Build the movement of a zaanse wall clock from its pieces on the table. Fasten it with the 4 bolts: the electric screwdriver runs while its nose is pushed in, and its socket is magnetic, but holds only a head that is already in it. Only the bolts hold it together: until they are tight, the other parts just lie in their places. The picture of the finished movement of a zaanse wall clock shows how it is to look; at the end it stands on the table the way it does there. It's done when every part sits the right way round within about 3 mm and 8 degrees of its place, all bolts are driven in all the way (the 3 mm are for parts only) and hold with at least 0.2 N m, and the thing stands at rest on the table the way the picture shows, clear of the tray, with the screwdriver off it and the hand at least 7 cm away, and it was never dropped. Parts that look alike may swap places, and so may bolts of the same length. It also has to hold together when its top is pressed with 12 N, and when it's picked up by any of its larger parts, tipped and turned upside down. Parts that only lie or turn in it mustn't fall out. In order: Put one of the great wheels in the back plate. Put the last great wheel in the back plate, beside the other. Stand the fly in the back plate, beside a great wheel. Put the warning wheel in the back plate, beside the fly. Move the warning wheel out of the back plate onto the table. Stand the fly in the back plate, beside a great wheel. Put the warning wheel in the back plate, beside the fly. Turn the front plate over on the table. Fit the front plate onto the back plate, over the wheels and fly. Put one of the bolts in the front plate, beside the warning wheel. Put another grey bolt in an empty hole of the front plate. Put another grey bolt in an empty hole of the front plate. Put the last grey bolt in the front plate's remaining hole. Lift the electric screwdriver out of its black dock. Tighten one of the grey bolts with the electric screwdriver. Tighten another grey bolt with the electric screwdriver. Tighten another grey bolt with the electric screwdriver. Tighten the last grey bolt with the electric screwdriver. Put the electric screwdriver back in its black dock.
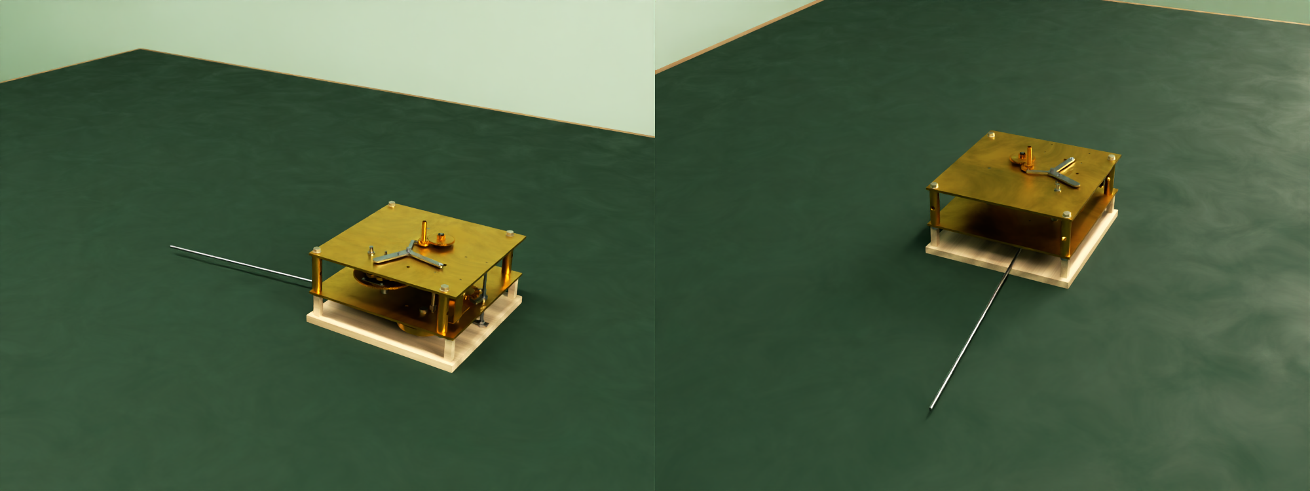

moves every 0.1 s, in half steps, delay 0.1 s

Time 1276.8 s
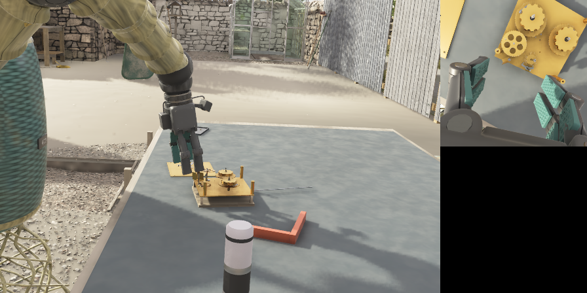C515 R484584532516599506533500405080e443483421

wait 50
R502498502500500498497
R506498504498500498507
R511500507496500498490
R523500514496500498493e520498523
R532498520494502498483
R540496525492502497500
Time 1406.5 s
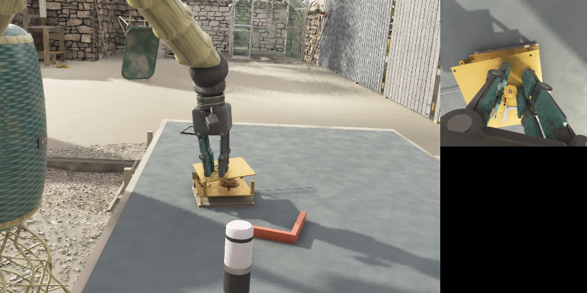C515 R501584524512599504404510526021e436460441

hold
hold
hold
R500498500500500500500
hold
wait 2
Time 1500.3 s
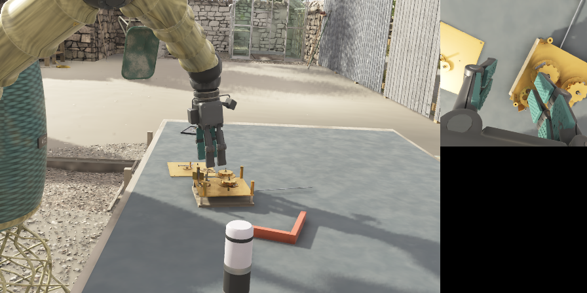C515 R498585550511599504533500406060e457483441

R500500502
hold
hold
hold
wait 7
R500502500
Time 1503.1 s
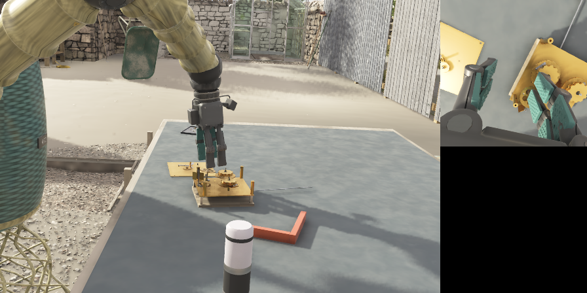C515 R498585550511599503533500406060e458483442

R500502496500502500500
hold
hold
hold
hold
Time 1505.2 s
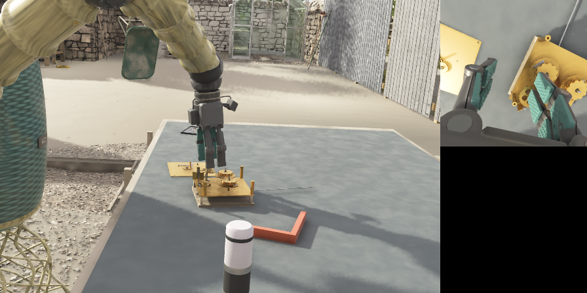C515 R498586549510599502530499405060e457483442

hold
hold
hold
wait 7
R500498500
R500494500e500504494
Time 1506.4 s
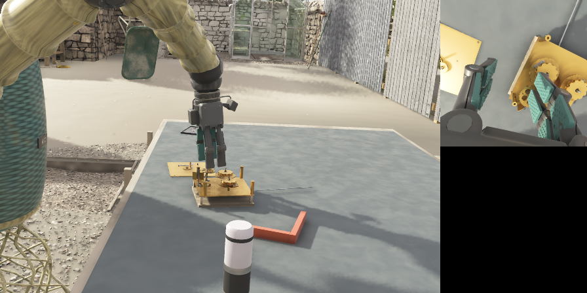C515 R498586549510599502530499405060e457483442

R500492500
R500496500500502500500
hold
hold
hold
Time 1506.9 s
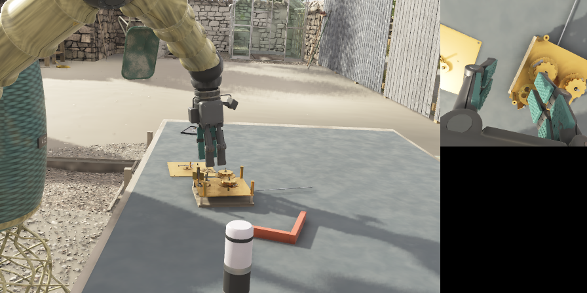C515 R498585549510599503530499404060e457483441

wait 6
R500500500500500500504
R498498498
R496496496
R491496491500498498500
R485496481500498498505
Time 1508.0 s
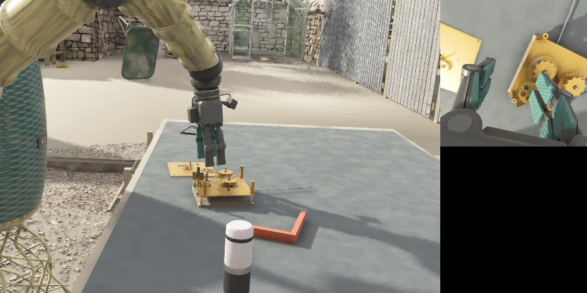C515 R497584548511599503530499405064e456483440

R478496472502498498500
R471498464502498496505
R467500460502498496500e470502452
R463500459502498496503
R467502460502498498500
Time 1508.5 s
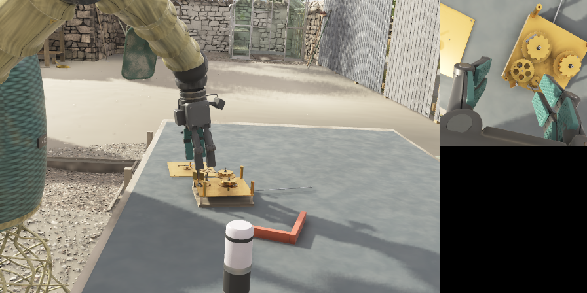C515 R490584539514599505532500405078e450482431

R471500466500498498500
R478500476500498498500
R485500485
R493502492
R498500498500500500505
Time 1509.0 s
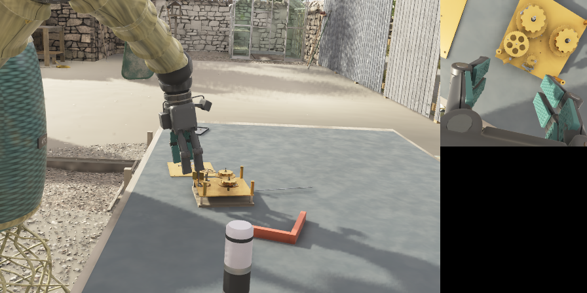C515 R484584532516599506533500406078e443482421

hold
hold
R500500500500500500497
hold
hold
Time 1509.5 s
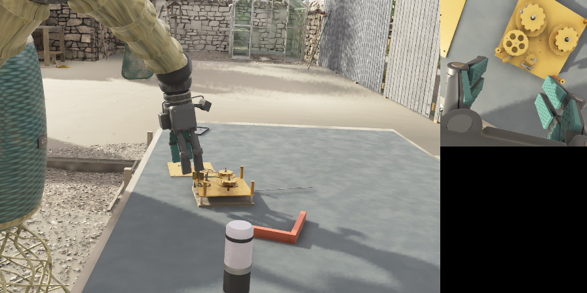C515 R484584531516598506533500406080e443482421

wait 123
R500500502500500500503
R502500504500500500503e506506502
R505500508500500500495
R507500514500500502500
R510498521498500502497
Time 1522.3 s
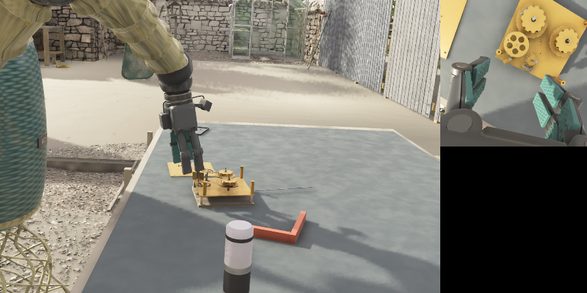C515 R484584532516598506533500406074e444483422

R514498529498500502500
R517498535498500502496
R517498535498500502500
R517498535500500502496e524502532
R517498535500500504500
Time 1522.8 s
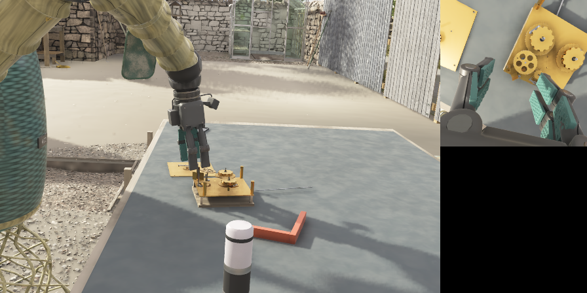C515 R488584540514599504533499406066e449481431

R514500531
R512502525
R507504518500500500500
R505506510
R502506506500500500503
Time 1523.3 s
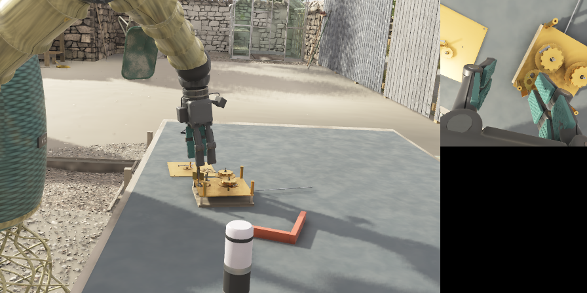C515 R492584548512599504533500406062e455481438

hold
R498500500500500500495
hold
R500500500
hold
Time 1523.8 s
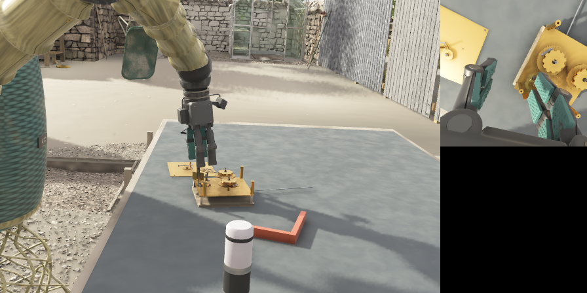C515 R492585548512599504533500406060e455482439

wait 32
R500502500
hold
hold
hold
hold
hold
hold
hold
hold
hold
hold
hold
hold
hold
hold
R500502500
hold
hold
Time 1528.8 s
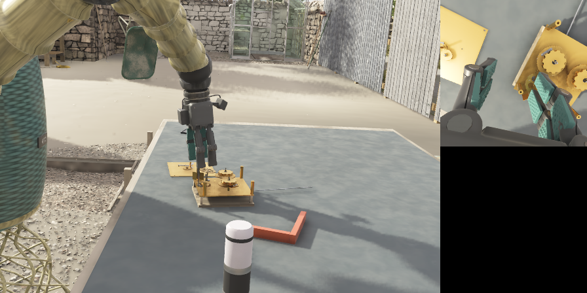C515 R492585548512599504533500406061e455482439

hold
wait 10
R500502500
hold
hold
hold
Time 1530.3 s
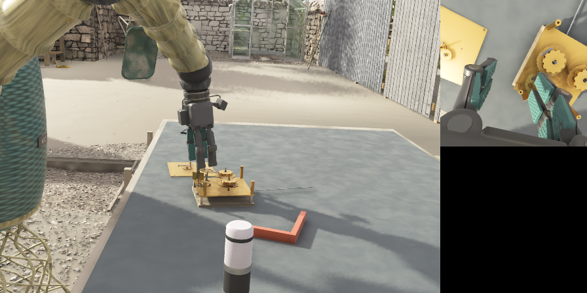C515 R492585548512599504533500406061e455482439

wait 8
R500502500500502500500
R502502500500510500500
R504502500500516500500e500502502
R506502500500518500500
R506502498502518500500
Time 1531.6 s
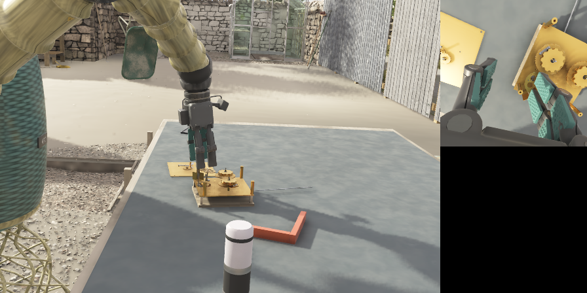C515 R492586548512599503527499404061e455481440

R506502500502518500500
R504502500500516500500
hold
hold
hold
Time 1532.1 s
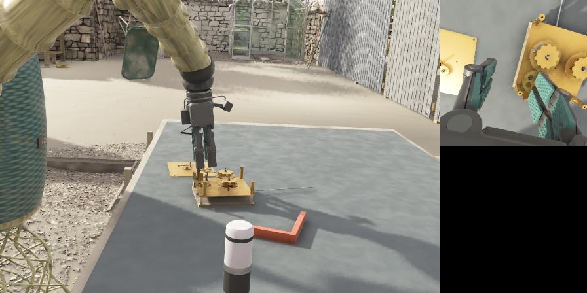C515 R494586548512599501513499401061e455480442

hold
hold
hold
hold
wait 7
R500500500502500500500
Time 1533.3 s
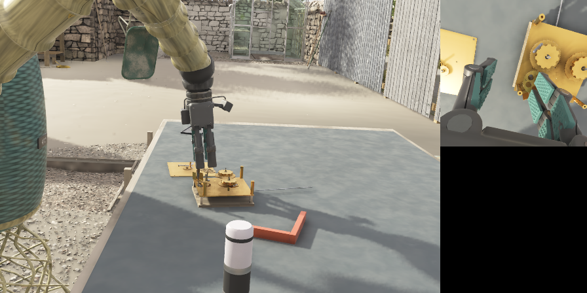C515 R494586547512599501513499401061e455480442

R500500500504498500500
hold
hold
hold
hold
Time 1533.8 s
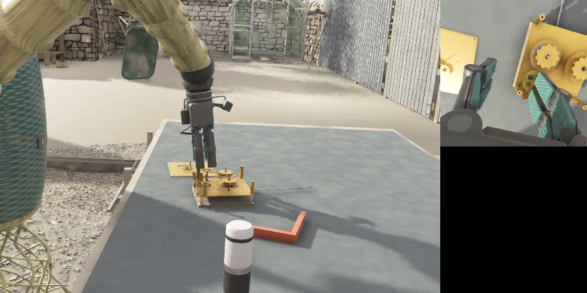C515 R493585547512599502514501401061e455480440

hold
hold
hold
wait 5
R500498502
R500492500
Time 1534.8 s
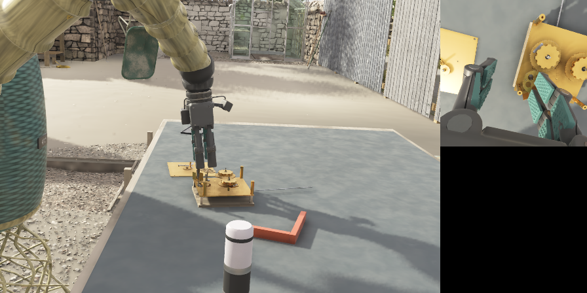C515 R493585547512599502514501401061e455480440

hold
R500496500
hold
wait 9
R500498498
R498496496500498500505
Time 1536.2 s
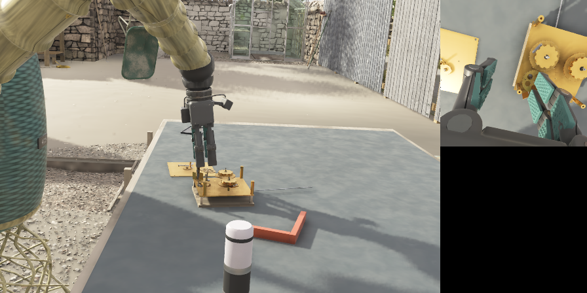C515 R494584547512599503514501401061e454480440

R491496487500494498500
R484496477500492498508
R477498466500488498500
R475500456500484496504e474510446
R473502454500484496500
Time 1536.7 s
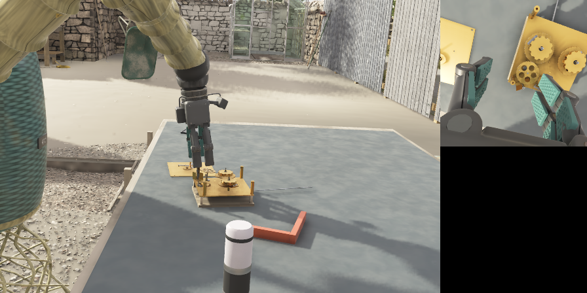C515 R490584541514599504522501403077e449481431

R475502458500484496500
R480500467500488496500
R486500479500492498500
R491500489
R498500496500498500505
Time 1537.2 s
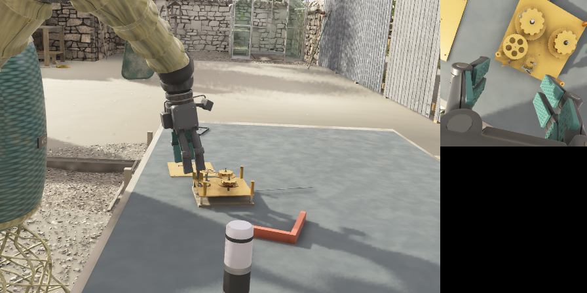C515 R484584532517598506533500406078e444482422

R500500500500500500500
hold
R500500502500500500497
hold
hold
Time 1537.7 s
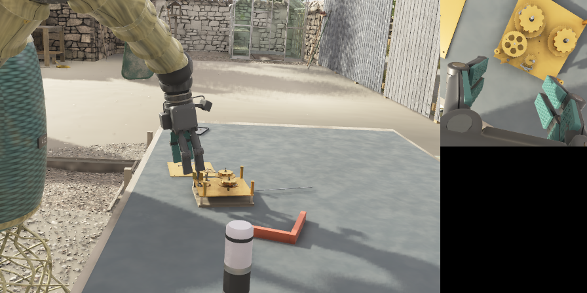C515 R484584531517598506534500406079e443482421

hold
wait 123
R500500500500500500497
R504500504
R511498507498500500492
R521498515e515500519
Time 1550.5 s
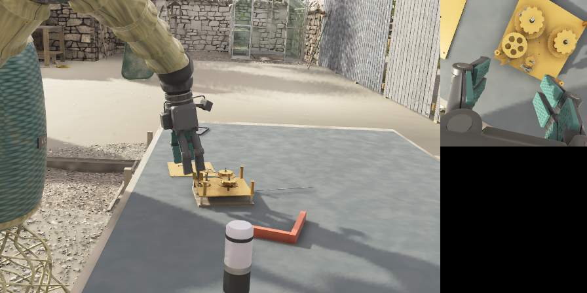C515 R485584532516598506534500406068e444482422

R532498520498502498491
R540498525496502496500
R546496529496502496494e527498538
R542500527
R535504519498500498497
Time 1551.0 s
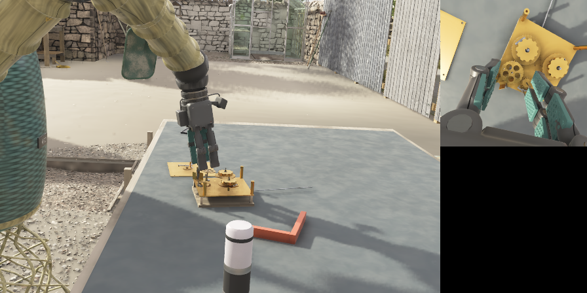C515 R495583538518598503532497405052e449481430

R525508514
R517510511
R506512504500500498500
R502512500
hold
